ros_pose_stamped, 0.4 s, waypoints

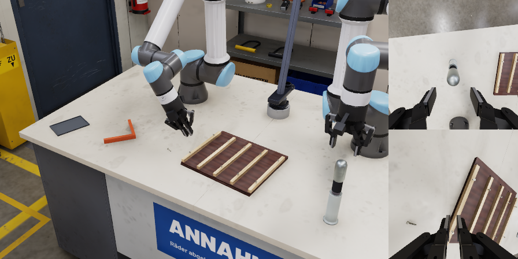R 441 -200 89, -18 38 -91, -29 86 42, 12. L 540 417 293, 0 -1 -100, -10 -99 1, 63. Camera 1658 631 1026, -71 -46 -54, -54 84 -2
right_pose: {position: {x: 0.4413, y: -0.2001, z: 0.0895}, orientation: {x: 0.165, y: -0.962, z: -0.209, w: 0.058}}
right_gripper: {position: 0.0123}
left_pose: {position: {x: 0.5395, y: 0.4174, z: 0.2926}, orientation: {x: 0.999, y: -0.051, z: -0.001, w: 0.004}}
left_gripper: {position: 0.0628}

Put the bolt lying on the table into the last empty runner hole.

right_pose: {position: {x: 0.4643, y: -0.2229, z: 0.0802}, orientation: {x: 0.364, y: -0.919, z: -0.151, w: -0.019}}
left_pose: {position: {x: 0.5396, y: 0.4172, z: 0.2926}, orientation: {x: 0.999, y: -0.051, z: -0.003, w: 0.002}}
